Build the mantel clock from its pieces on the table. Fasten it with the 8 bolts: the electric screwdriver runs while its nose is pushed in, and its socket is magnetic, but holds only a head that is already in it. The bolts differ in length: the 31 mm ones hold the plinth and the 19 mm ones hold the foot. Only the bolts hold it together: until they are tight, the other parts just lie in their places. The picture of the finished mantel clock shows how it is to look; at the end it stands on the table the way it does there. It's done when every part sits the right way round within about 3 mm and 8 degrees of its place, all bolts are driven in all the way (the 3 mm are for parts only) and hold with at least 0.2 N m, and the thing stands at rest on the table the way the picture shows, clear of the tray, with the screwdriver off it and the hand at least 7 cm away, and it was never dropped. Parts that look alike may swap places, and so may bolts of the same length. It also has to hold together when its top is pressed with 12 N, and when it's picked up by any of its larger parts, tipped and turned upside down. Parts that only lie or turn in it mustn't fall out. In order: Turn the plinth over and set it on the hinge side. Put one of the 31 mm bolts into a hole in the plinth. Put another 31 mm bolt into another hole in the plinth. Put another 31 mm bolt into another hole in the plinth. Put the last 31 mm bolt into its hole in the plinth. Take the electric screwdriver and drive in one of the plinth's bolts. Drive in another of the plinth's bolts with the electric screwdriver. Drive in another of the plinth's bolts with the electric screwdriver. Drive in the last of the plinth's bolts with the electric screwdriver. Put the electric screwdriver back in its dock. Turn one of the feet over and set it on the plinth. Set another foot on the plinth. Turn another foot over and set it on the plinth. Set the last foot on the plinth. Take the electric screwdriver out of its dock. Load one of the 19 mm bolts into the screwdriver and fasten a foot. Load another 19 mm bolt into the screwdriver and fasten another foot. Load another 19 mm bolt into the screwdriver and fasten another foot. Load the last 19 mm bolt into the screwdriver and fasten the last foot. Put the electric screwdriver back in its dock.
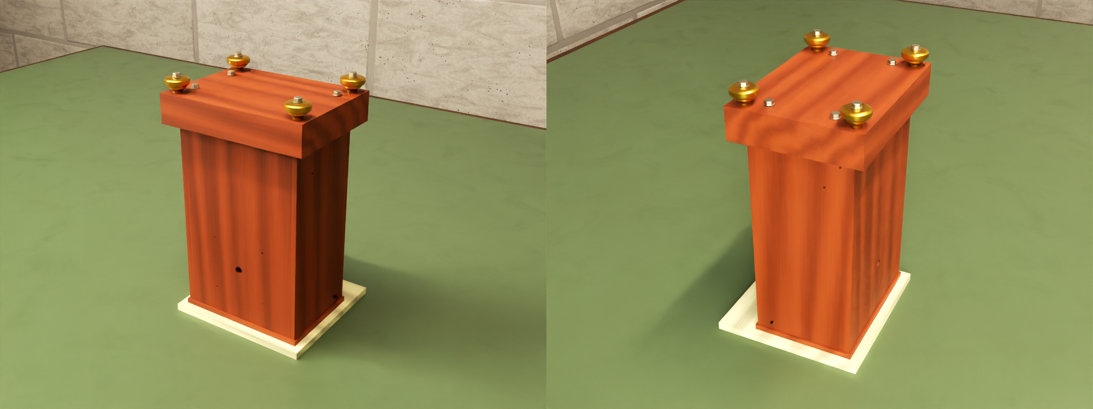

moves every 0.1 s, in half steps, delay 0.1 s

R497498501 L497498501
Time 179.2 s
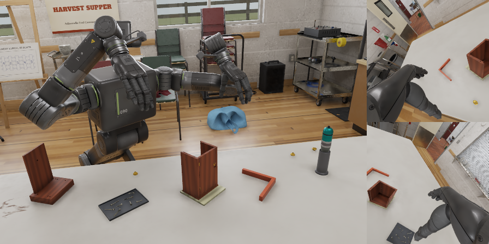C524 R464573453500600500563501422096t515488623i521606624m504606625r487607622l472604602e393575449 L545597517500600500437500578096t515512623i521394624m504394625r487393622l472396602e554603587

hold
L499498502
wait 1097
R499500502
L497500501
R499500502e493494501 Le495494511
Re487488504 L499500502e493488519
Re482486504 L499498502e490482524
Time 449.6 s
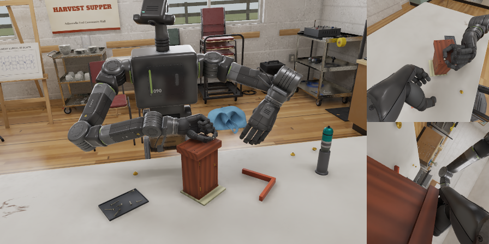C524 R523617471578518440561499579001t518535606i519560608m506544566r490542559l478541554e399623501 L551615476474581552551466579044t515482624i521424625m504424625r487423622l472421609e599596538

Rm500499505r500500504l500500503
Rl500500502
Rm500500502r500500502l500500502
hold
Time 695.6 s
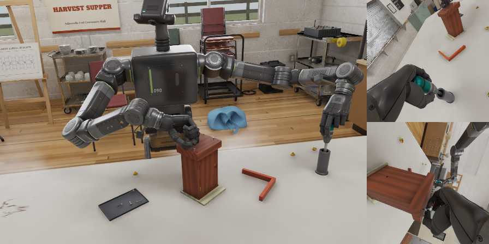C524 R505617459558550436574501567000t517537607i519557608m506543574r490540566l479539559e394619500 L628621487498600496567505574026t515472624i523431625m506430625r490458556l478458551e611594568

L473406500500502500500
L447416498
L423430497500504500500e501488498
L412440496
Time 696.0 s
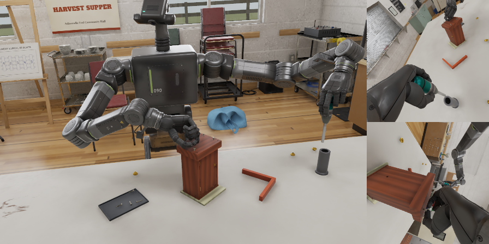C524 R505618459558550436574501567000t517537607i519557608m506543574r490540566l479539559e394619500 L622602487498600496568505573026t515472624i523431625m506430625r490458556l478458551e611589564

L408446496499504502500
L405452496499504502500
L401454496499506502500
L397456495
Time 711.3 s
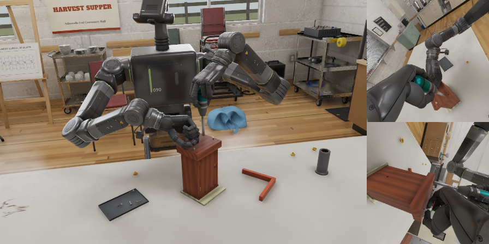C524 R504618459558550436574501567000t517537607i519557608m506543574r490540566l479539559e395619500 L514588480495600496581506558026t515471623i523431625m506429625r490458556l478458551e587593522

hold
hold
L498506504
hold
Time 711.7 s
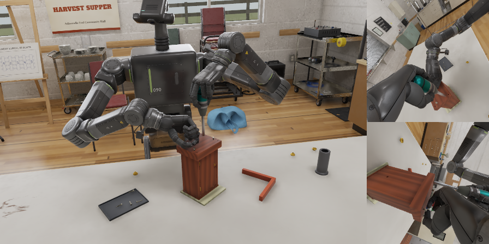C524 R504618459558550436574501567000t517537607i519557608m506543574r490540566l479539559e395619500 L514588480495600496581506558026t515471623i523431625m506429625r490458556l478458551e587593522

hold
hold
L497504501501502498500
hold
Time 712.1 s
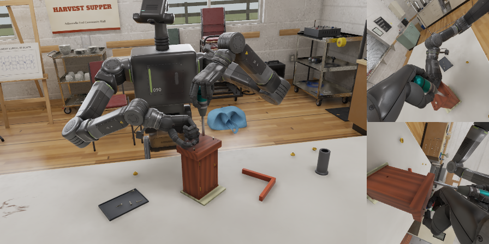C524 R504618459558550436574501567000t517537607i519557608m506543574r490540566l479539559e395619500 L514588480495600496581506558026t515471623i523431625m506429625r490458556l478458551e587593522

L499506502
hold
hold
hold
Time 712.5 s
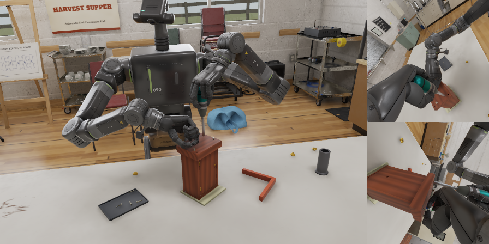C524 R504618459558550436574501567000t517537607i519557608m506543574r490540566l479539559e395619500 L514589480496600496582506557026t515471623i523431625m506429625r490458556l478458551e587593522

L498506504502502501500
hold
hold
hold
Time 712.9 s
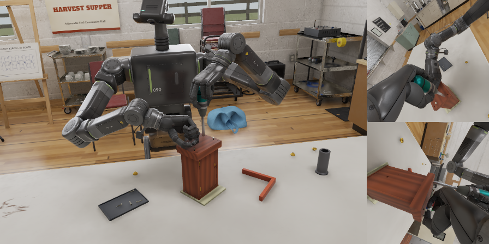C524 R504618459558550436574501567000t517537607i519557608m506543574r490540566l479539559e395619500 L514589480495600497582506557026t515471623i523431625m506429625r490458556l478458551e587593522

Li498515496
hold
hold
hold
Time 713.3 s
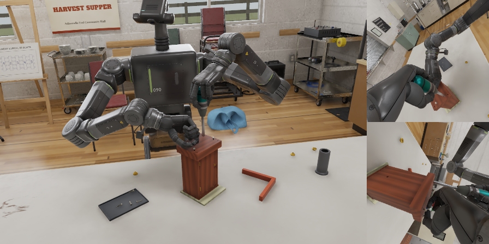C524 R504618459558550436574501567000t517537607i519557608m506543574r490540566l479539559e395619500 L514589480495600497582506557026t515471623i523431625m506429625r490458556l478458551e587593522

L499504502500502500500
hold
L499506502
hold
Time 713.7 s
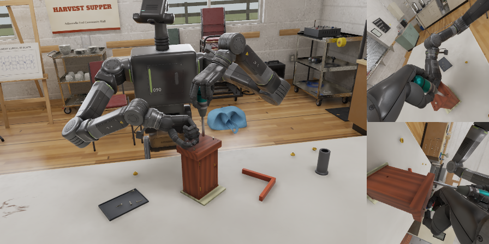C524 R504618459558550436574501567000t517537607i519557608m506543574r490540566l479539559e395619500 L514589480495600496582506556026t515471623i523430625m506429625r490458556l478458551e587594522

hold
hold
hold
L498506504501502498500
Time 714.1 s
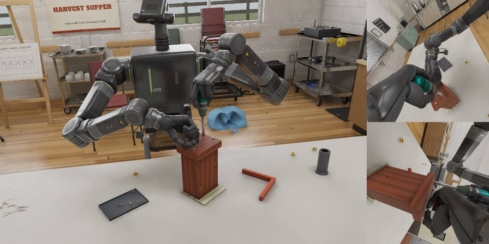C524 R504618459558550436574501567000t517537607i519557608m506543574r490540566l479539559e395619500 L514589480495600496582506556024t522469623i523432625m505429625r489458556l478458551e587594523

Lt494476491i499513496
Lm501513496
Lt491477491r500499500
hold
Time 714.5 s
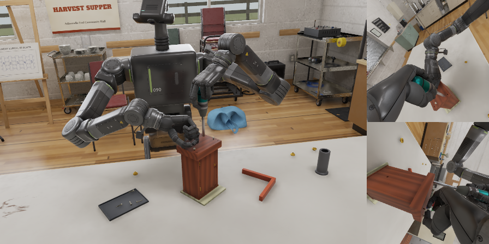C524 R504618459558550436574501567000t517537607i519557608m506543574r490540566l479539559e395619500 L514589481495600497583506556022t523468623i524432625m505429625r489458556l478458551e587594522

Lt489478491
Lt489478491
hold
Lt489477491
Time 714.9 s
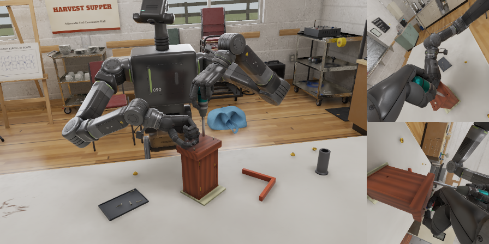C524 R504618459558550436574501567000t517537607i519557608m506543574r490540566l479539559e395619500 L513589481495600497582506556023t522468623i524433624m506429625r490457556l478458551e587594522

L500506500t489477491
L500506500498504499500i499511497
Lt488477491
L499496502500500500500
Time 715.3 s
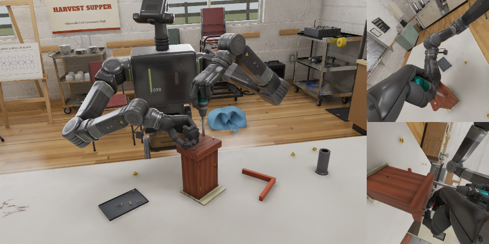C524 R504618459558550436574501567000t517537607i519557608m506543574r490540566l479539559e395619500 L513589481494600497583506556023t521469623i524433624m506429625r490457556l478459551e587594523

Li498510497
Lt490476490i498509498
Li498508498
hold
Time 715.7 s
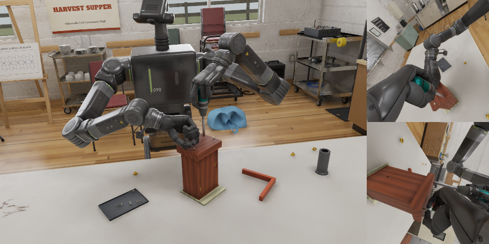C524 R504618459558550436574501567000t517537607i519557608m506543574r490540566l479539559e395619500 L513589481494600498583506556023t518470623i524435625m507429626r489456557l478458551e587593522

Lt490475490
hold
L500500496
hold
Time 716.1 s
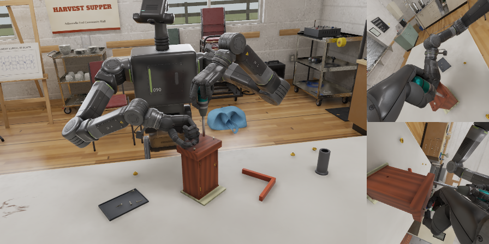C524 R504618459558550436574501567000t517537607i519557608m506543574r490540566l479539559e395619500 L513589481494600498583506556023t517470623i524435625m507429626r489456557l478458551e587593522

hold
L499502497t495486496i499504499m500508498
Lt499499500i500501500m500501500
Lt500501500i500499500m500499500
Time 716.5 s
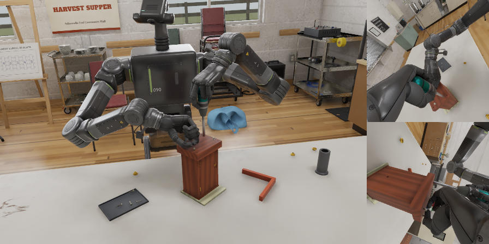C524 R504618459558550436574501567000t517537607i519557608m506543574r490540566l479539559e395619500 L513589481494600499583506556024t518470624i524435625m507429626r489456557l478458551e587593522

Lt499501500i500498500m500498500
Lt498501500m500498500
hold
Lt497503500i500497500m500497500
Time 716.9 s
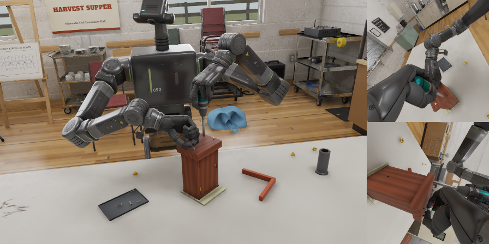C524 R504618459558550436574501567000t517537607i519557608m506543574r490540566l479539559e395619500 L513589480494600498583506556029t520473624i525432625m507427626r489457556l478459551e587594522

Li500496500m500499500
Lt497502499
Lt499503500i500499500m500501500r500501502l500501501
L499498502500498500500t499504500i499498500m500500499r500500504l500501503
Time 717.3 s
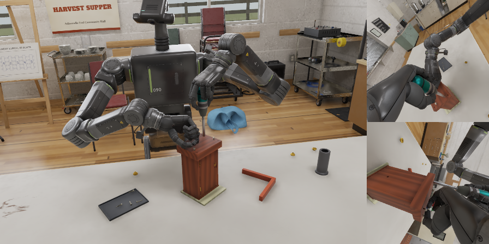C524 R504618459558550436574501567000t517537607i519557608m506543574r490540566l479539559e395619500 L513589480495600497583506556034t517476624i525428625m507425626r490457556l478459551e587594522

L499498502499496497500r500502506
L499498502497494496500t499503501m499500500r500500504l501501505
L500498500497492496500i500499500r501503504
L500498500499494497500r500502504l500500503
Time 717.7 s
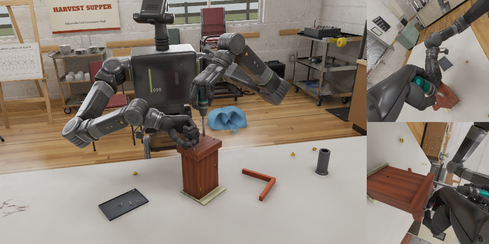C524 R504618459558550436574501567000t517537607i519557608m506543574r490540566l479539559e395619500 L514589480496600496581506558039t516480624i524427625m507425625r490458562l478460555e587593522

Ll500500502
Lr500500502l500500502
hold
hold
hold
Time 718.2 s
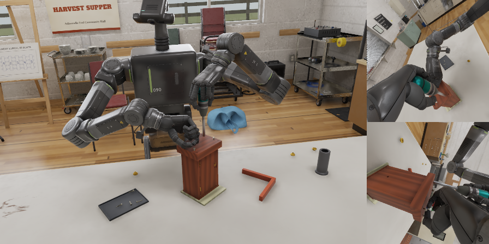C524 R504618459558550436574501567000t517537607i519557608m506543574r490540566l479539559e395619500 L514589480497600496580505560040t515481625i524426625m506426626r490460566l478460559e587593522

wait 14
R499502502
R499506502
R499510502
R499510502
R499512502
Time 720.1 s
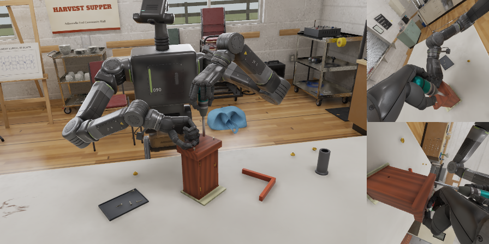C524 R505619459558550436574501567000t517537606i519556608m506543574r490540566l479539559e394619500 L514589480497600496580505560040t515481625i524426625m506426626r490460566l478460559e587593522

hold
hold
Rt501501500
hold
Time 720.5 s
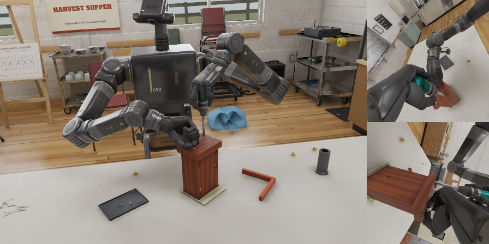C524 R505619459558549435574500567000t517537606i519556607m506543574r490540566l479539559e395620501 L514589480497600496580505560040t515481625i524426625m506426626r490460566l478460559e587593522

Ri500501501
hold
Rt502500500
hold
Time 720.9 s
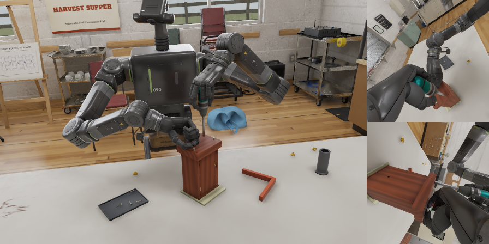C524 R505619459558549435574500567000t517537606i519557607m506543574r490540566l479539559e395620501 L514589480497600496580505560040t515481625i524426625m506426626r490460566l478460559e587593522

Ri500501502
hold
R499510502
hold
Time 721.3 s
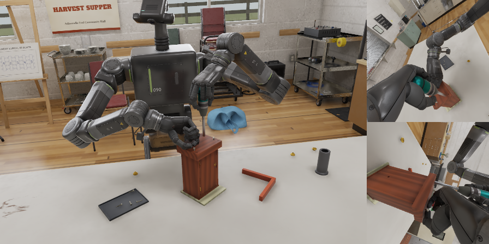C524 R505619459558549435574500567000t517537606i519556607m506543574r490540566l479539559e395620501 L514589480497600496580505560040t515481625i524426625m506426626r490460566l478460559e587593522

Rt502501500
Ri499501502
hold
L499496502
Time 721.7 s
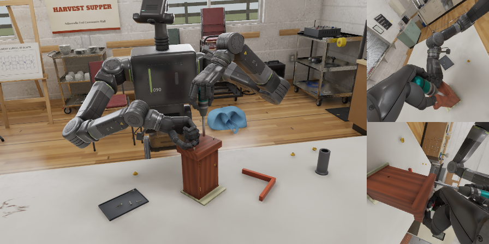C524 R505619459558549436574500567000t517537606i519556608m506543574r490540566l479539559e395620501 L514589480497600496580505560040t515481625i524426625m506426626r490460566l478460559e587593522

L501494503
hold
hold
Ri499502502
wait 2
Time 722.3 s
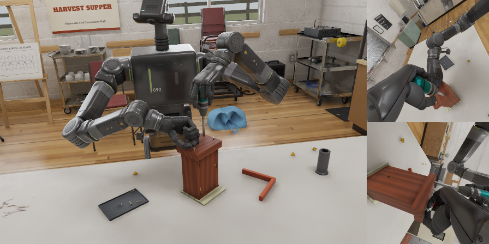C524 R505619459558549436574500567000t517537606i519556608m506543574r490540566l479539559e394620501 L514588480497600496580505560040t515481625i524426625m506426626r490460566l478460559e587592522

Lt500501500i500499501m500499500
hold
Lt500498500i500502500m500502500
Lt500495499m500503499
Lt500490498i499504499m500505499r500500498l501500499
Rt503500500 Lt501483497i499507499m500508498r500500497l500500497
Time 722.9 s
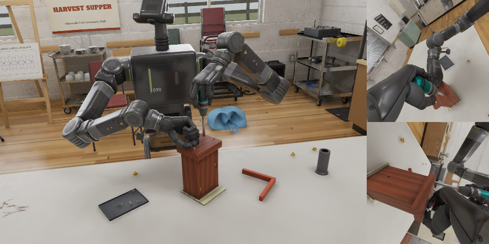C524 R505619459558549436574500567000t517537606i518556608m506543574r490540566l479539559e394620501 L514589480497600496580505560036t515478624i524427625m506427625r490460566l478460559e587592522

Lt501479495i499510498m500510497r500500497l501500497
Lt501486496i500507498m500508497r500500497
Lt501484495i499509498m500510497r500500497l501499498
Lt502476492i499513497m500514495l500500498
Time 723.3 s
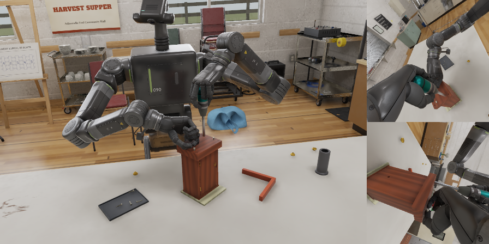C524 R505619459558549436574500567000t517537606i518556608m506543574r490540566l479539559e394619501 L514589480497600496580505560027t515472623i524430625m506429625r490460562l479460556e587592522

Lt502475491m500514495r500500497l500500498
Lt502474491i498513497m499515495l500500498
Ri500503502 Lr500499497l500499498
Ll500499498
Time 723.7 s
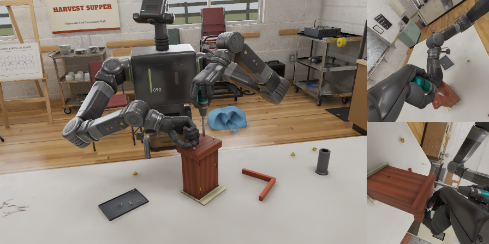C524 R505619459558549436574500567000t517537606i518556608m506543574r490540566l479539559e394619501 L514589480497600496580505560027t515473624i523431625m506431625r490460559l479460553e587592522

Lt503473490
Lr500499499l500499499
Ri499503502 Ll500499499
Ri499502501 Lr499499499
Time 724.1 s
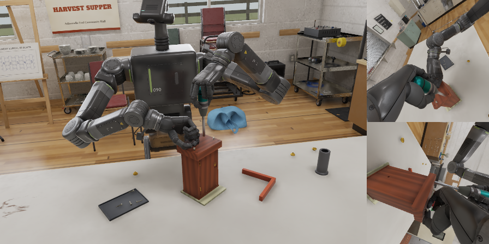C524 R505619459558549435574500567000t518537606i519557608m506543574r490540566l479539559e394619500 L514589480497600496580505560026t515472624i523431625m505431625r490459557l478459552e587592522

Rt502500501 Li499513496r499499499
R499510502
Lr500499499
Lr500499499
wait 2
Rt502499501
hold
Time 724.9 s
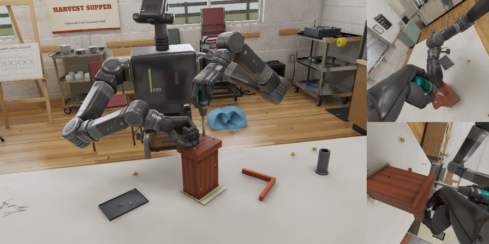C524 R505619459558549435574500567000t517538606i518557608m506543574r490540566l479539559e394619501 L514589480497600496580505560026t515472624i524432625m505431625r490457556l478458551e587592522

hold
hold
hold
Ri499501501
Rt502498501
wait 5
Rt503499501
hold
hold
Ri499501501
hold
hold
Ri499500501
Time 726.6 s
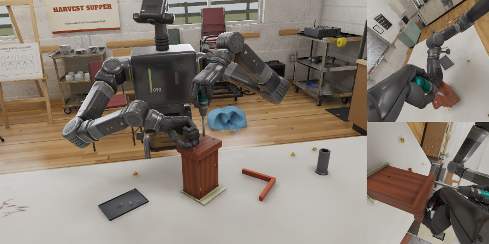C524 R505619459558549435574500567000t518537606i518557608m506543574r490540566l479539559e394619501 L514589480497600496580505560026t515472624i524432625m505431625r490457556l478458551e587592522

hold
hold
hold
hold
hold
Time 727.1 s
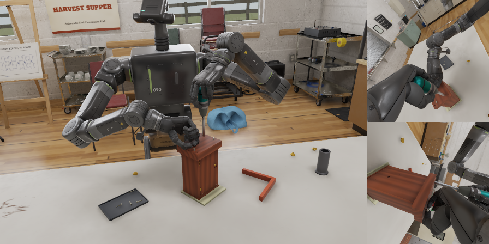C524 R505619459558549436574500567000t518537606i518557608m506543574r490540566l479539559e394619501 L514589480497600496580505560026t515472624i524432625m505431625r490457556l478458551e587592522

hold
Lm501514495
Rt502499500
hold
Rt502500500
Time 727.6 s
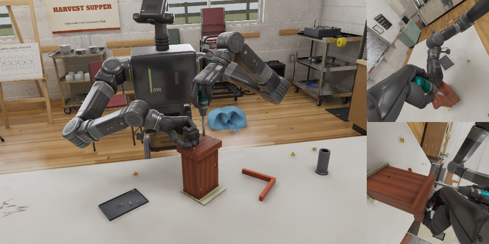C524 R505619459558549436574500567000t518537606i518557608m506543574r490540566l479539559e394619501 L514589480497600496580505560026t515472624i524432625m507430625r490457556l478458551e587592522

Ri500501500 Lm499514495
hold
hold
hold
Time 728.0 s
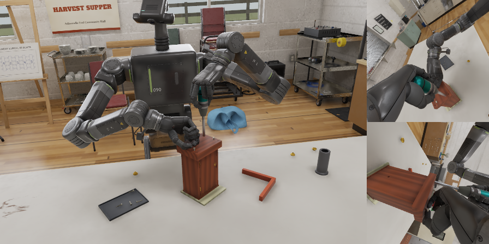C524 R505619459558549435574500567000t518537605i518557608m506543574r490540566l479539559e394619501 L514589480497600496580505560026t515472624i524432625m506430625r490457556l478458551e587592522

Rt501500500i500499500m500500499 Lt503473490
Rt501503499i501496498m500500497r500500498l500500498
Ri501495498r500500497
Rm500500497l501500497
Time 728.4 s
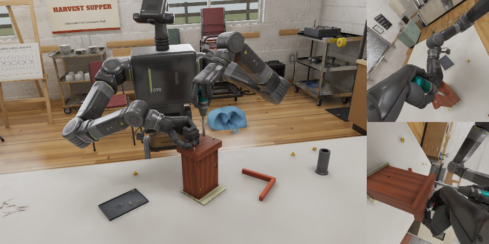C524 R505619459558550436574500567000t518538605i519556607m506544573r490540565l479539559e394619501 L514589480497600496580505560026t515472624i524432625m506430625r490457556l478458551e587592522

Rm500500497r500500497
Rt500501500i500498499m500500497r500500497l501501497 Lt504473490
Ri500499500m500500497
Rt500500501m500500497r500501497
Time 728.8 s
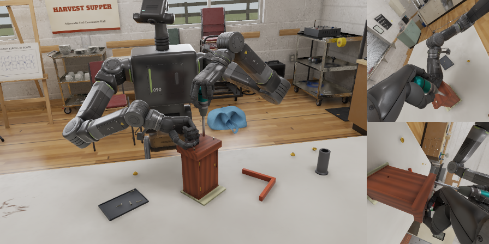C524 R505619459558550436574500567000t518540605i519555607m507544569r490540561l479540555e395620500 L514589480497600496580505560026t516472624i524431625m506431625r490457556l478458551e587592522

Rt500499501i500500501r500501499l499501499
Rm500500501r500501500l499500500
Rt500498501r500500502l500500502 L499492502
Ri500501501m500500503 L499482502
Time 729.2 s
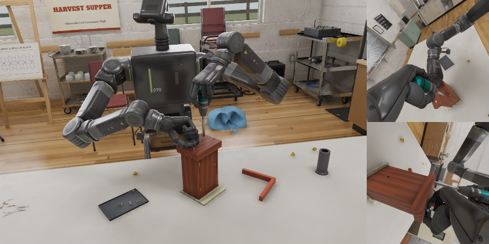C524 R505619459558550436574500567000t518540605i519555607m507544568r490541560l478540554e395620501 L514588480497600496580505560026t516472624i524431625m506431625r490457556l478458551e587592522

Rm500500503r500499503l501499502 L501468498t502473490
Rm500500503l500499502 L505452496
R497510501r500500502 L518452482500498500500
Rm500500502 L537466463
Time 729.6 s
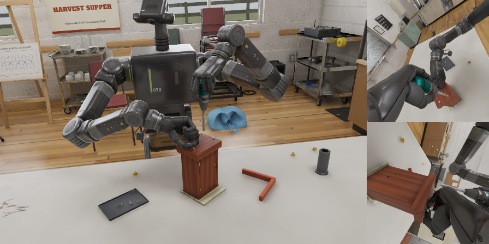C524 R505619459558549436574500567000t517539605i519556607m507543571r490540563l479539557e394620501 L516581478497600496580505560026t517473624i524431625m506431625r490457556l478458551e586587520

Rr500500501l500500501 L541490460
L527514473
L512522490
L503516499
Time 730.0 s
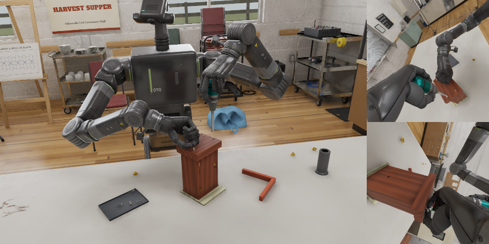C524 R505619459558550436574500567000t517538605i519556607m507543572r490540564l479539558e394620501 L522582472497600496579505561026t516473624i524431625m506431625r490457556l478458551e587588521

L498506504
L496500503
hold
hold
hold
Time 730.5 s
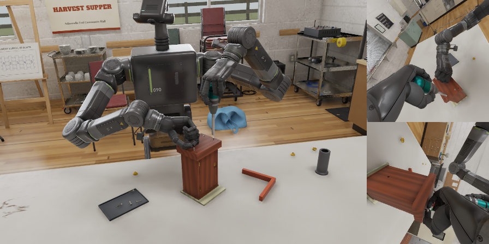C524 R505619459558550436574500567000t517538605i519556607m507543572r490540564l479539558e394620501 L522584472497600496579505561026t516473624i524431625m506431625r490457556l478458551e588589522

hold
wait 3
Lt501473490
hold
hold
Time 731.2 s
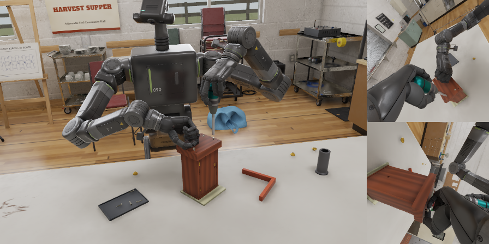C524 R505619459558550436574500567000t517538606i519556607m507543572r490540564l479539558e394620501 L522584472497600496579505561026t516473624i524432625m506431625r490457556l478458551e587589522

hold
hold
Lt503473490
hold
hold
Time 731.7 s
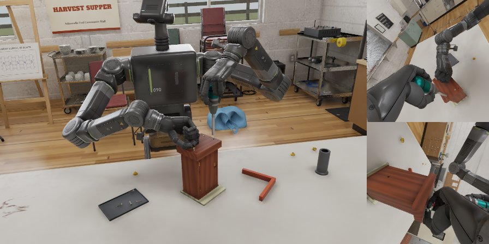C524 R505619459558550436574500567000t517538606i519556607m507543572r490540564l479539558e394620501 L522584472497600496579505561026t516472624i524432625m506431625r490457556l478458551e587589522

hold
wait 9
Li497513497
hold
hold
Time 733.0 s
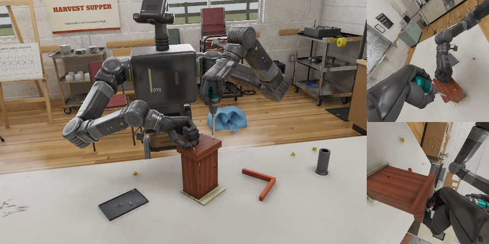C524 R505619459558550436574500567000t517538606i519556607m507543572r490540564l479539558e394620501 L522584472497600496579505561027t516472624i523431625m506431625r490457556l478458551e587589522

hold
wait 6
L499498502
L499502502
L500508500
